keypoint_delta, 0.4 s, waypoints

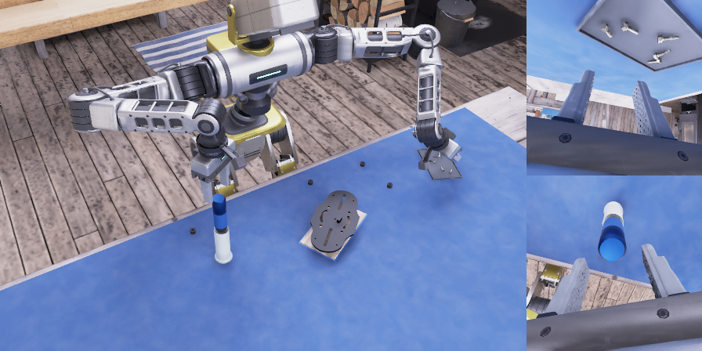R -111 840 867, 0 100 0, -50 0 -86, 58. L 580 1020 1214, 58 71 39, -56 -1 83, 43. Base. Camera 1854, 0 68 74, 100 0 0

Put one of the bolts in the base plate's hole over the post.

R500500500 L529539449454477539463476597 B500500500
